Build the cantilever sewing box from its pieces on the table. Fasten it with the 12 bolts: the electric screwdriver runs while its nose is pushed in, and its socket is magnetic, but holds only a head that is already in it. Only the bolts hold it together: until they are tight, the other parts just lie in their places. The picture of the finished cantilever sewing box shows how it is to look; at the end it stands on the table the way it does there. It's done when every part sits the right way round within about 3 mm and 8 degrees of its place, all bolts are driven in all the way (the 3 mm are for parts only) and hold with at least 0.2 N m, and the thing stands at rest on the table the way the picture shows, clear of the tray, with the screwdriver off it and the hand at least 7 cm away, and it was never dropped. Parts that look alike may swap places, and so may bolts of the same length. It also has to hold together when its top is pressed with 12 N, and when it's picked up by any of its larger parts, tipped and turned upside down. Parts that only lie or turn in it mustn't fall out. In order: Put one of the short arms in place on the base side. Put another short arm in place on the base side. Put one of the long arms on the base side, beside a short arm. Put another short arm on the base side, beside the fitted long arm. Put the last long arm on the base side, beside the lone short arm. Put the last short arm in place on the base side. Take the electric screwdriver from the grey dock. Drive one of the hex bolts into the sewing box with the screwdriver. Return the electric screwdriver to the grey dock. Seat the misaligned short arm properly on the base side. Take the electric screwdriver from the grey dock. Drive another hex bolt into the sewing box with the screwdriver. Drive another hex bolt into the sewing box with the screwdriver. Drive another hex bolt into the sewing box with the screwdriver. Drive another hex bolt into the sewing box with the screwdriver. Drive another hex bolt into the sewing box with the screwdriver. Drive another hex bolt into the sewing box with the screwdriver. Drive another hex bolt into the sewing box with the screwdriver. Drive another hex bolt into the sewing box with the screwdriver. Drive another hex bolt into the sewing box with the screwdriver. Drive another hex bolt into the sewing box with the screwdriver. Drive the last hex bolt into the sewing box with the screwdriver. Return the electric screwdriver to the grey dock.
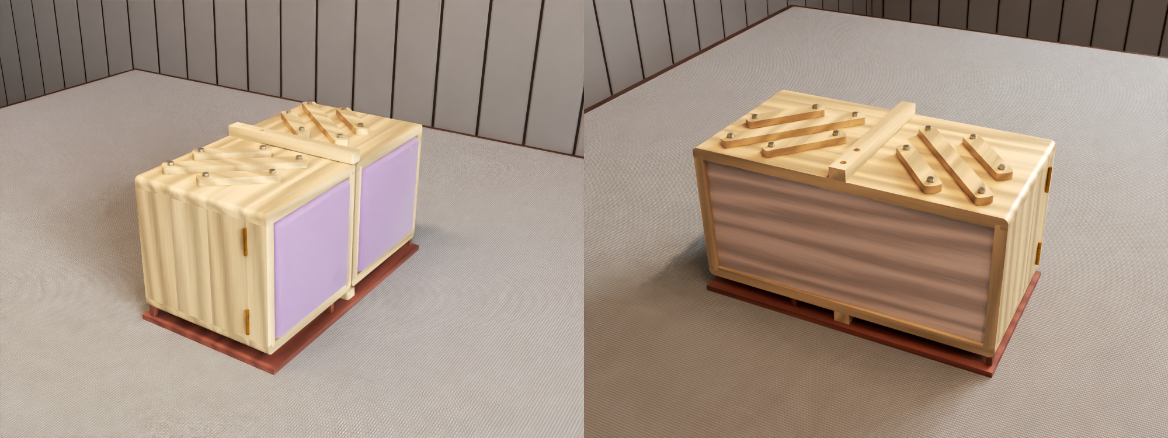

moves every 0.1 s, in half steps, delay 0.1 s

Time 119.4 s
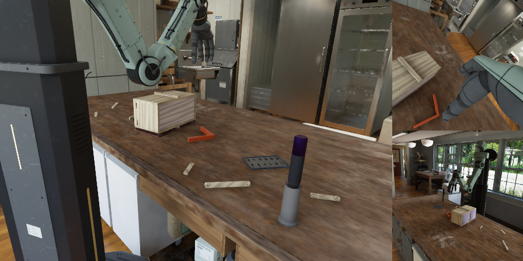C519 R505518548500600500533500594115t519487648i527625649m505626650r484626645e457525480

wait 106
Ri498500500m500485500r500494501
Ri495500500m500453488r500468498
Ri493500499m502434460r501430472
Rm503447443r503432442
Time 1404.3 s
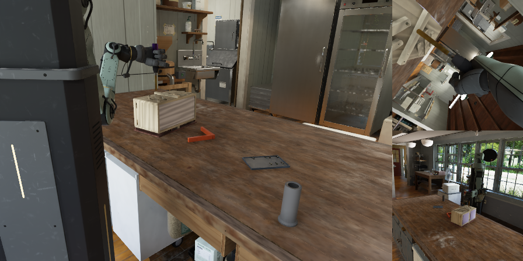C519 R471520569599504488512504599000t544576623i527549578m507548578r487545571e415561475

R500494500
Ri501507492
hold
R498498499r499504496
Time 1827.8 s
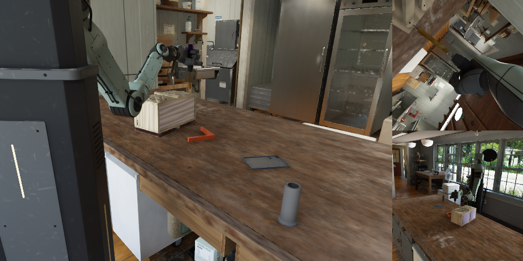C519 R513521593599503512488506599000t544576623i527550577m507548577r487545571e438555485

hold
hold
hold
hold
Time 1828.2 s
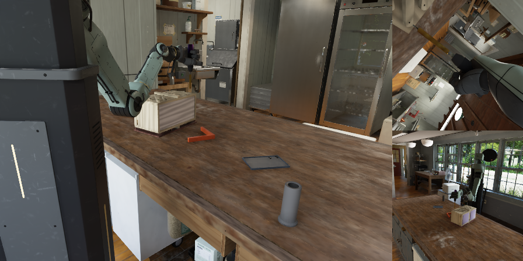C519 R513521593599503512488506599000t544576623i527550577m507548577r487545571e438555485

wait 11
Rm500503497
hold
R499502497
R499504497
R499502497
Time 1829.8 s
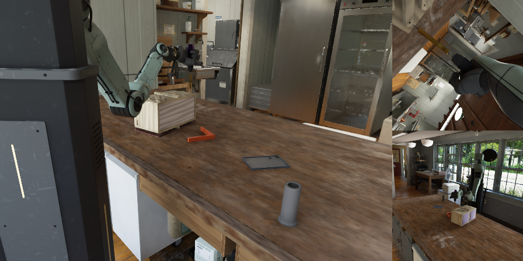C519 R513521593599503512488506599000t544576623i527550577m507548577r487545571e438556485

Ri500507494
hold
hold
hold
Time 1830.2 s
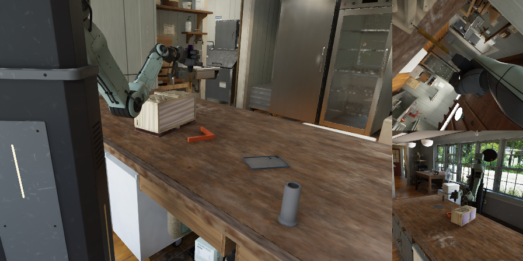C519 R513522593599503512488506599000t544576623i527550577m507548577r487545571e438556485

hold
Ri501507494
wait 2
Rr500502498
R500500500
Rm500503498
hold
R500498500
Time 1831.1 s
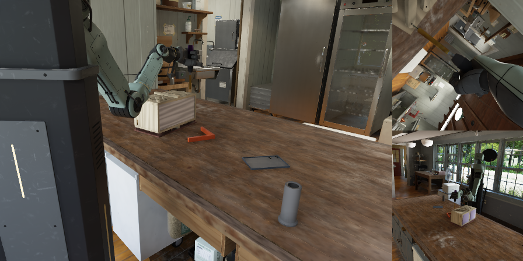C519 R513522593599503512488506599000t544576623i527550577m507548577r487545571e438556485

hold
hold
hold
Rr500501499
Ri501507494
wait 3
R500500500r500501498
R500506500
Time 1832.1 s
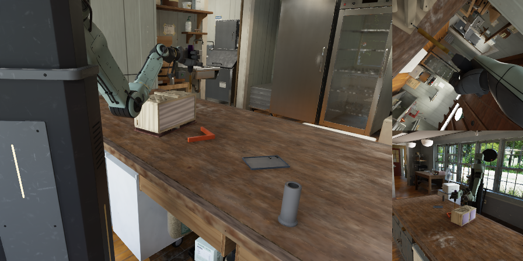C519 R513522593599503512488506599000t544576623i527550577m507548577r487545571e438556485

R498510499
hold
hold
hold
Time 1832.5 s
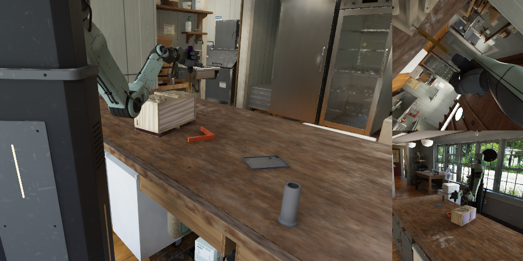C519 R513523593599503512488506599000t544576623i527550577m507548577r487545571e438556484

hold
hold
hold
hold
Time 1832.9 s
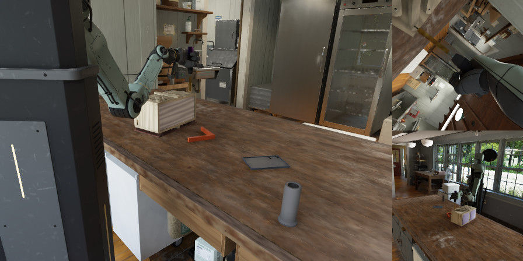C519 R513524593599503512488506599000t544576623i527550577m507548577r487545571e438556484

hold
Rm499503497
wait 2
Rr499501499
hold
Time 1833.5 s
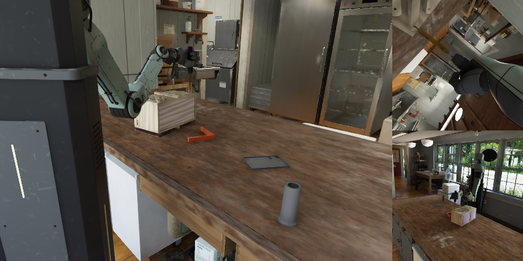C519 R513523593599503512488506599000t544576623i527550577m506548577r486545571e438556484

hold
R500498500m500503497r500501499
hold
hold
Rm501503498
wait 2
R500500500
R498504499r501501499
R498506499502502501500
R500506500
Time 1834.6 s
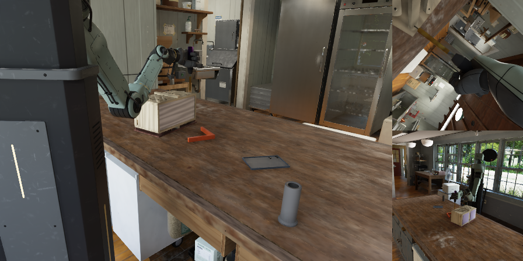C519 R513524593599503512488506599000t544576623i527550577m507548577r487545571e437556484

R502504501r500501498
R503506499m499503497
R503508499
R503510499500500500500
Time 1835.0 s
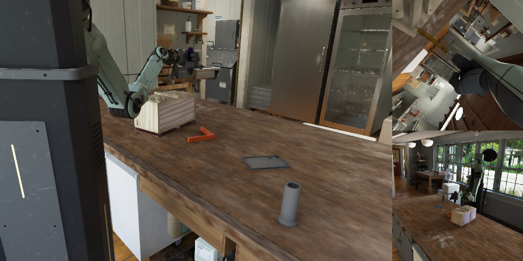C519 R513525593599503511488506599000t544576623i527550577m507548577r487545571e437556484

R503510499
R502510501
R502512501r499501498
hold
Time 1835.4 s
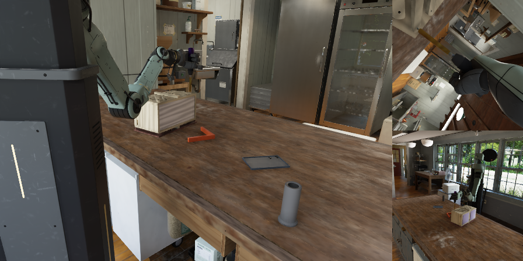C519 R513525593599504512488505599000t544576623i527550577m507548577r487545571e438557484

R502510501
R502510501
Rm501503498
hold
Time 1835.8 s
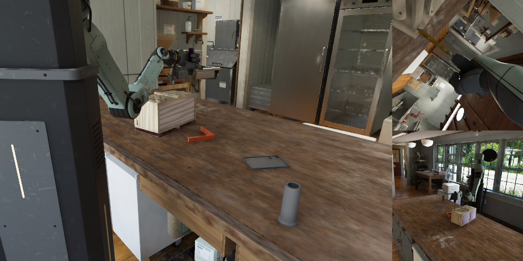C519 R513526593599504512488505599000t544576623i527550577m507548577r486545571e438557484

hold
hold
Rr501501499
hold
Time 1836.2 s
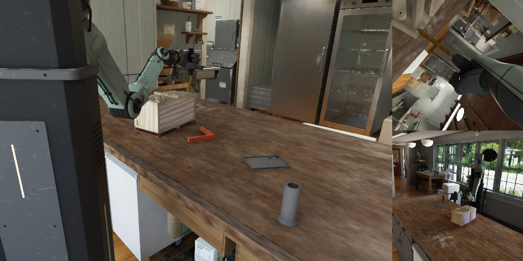C519 R513526593599504512488505599000t544576623i527550577m507548577r486545571e438557484

R502510501
hold
Rr500501498
hold
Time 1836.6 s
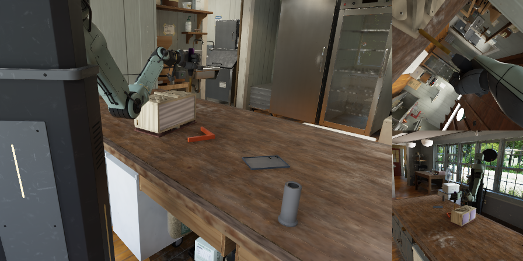C519 R513526593599504512488505599000t544576623i527550577m507548577r487545571e438557484

Rm499503497
R500510500
hold
R501510503
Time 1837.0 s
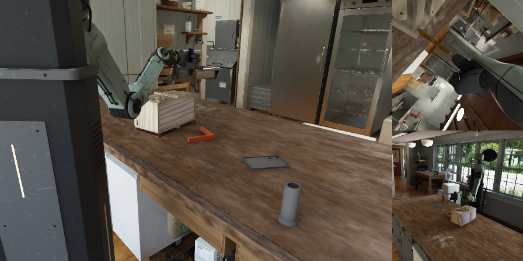C519 R513526593599504512488505599000t544576623i527550577m507548577r487545571e438557483

R501510503r499501498
hold
hold
Rm501503498
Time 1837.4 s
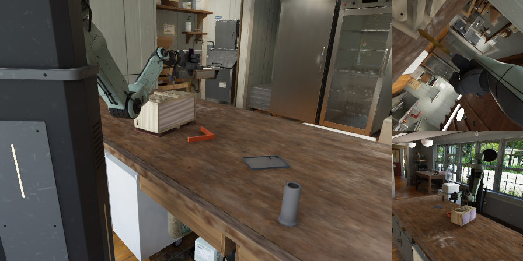C519 R513526593599504512488506599000t544576623i527550577m506548577r486545571e438557484

R500510500
hold
R502510501
Rr501501498
